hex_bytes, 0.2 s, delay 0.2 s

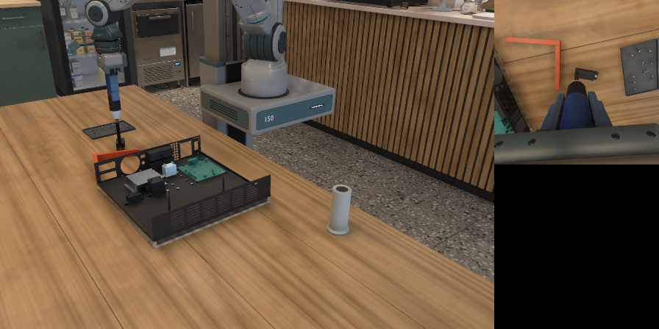R -379 370 1227, -1 100 0, -49 0 87, 33. Base. Camera 1304, 0 43 90, 100 0 0

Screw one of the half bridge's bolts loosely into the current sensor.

83B6B86C0802801663CB5800800800
